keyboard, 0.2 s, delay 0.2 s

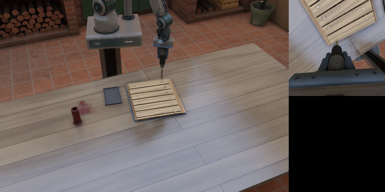R 104 910 1372, 0 100 0, -98 0 19, 34. Base. Camera 1097, 0 66 75, 100 0 0

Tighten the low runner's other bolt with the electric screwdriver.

> f3 x9
